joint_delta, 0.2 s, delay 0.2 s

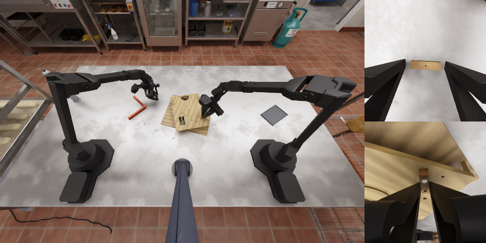R joints 43 17 108 36 57 77, 287 -122 812, -29 41 -87, -82 -57 0, 8. L joints 31 31 87 15 52 -59, 472 177 774, 4 -26 -97, -99 -14 -1, 46. Head 0 60. Camera -93 0 1412, 50 0 -87, 0 -100 0

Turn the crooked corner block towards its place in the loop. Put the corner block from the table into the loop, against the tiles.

R500500500500500500492 L502499501501503500478
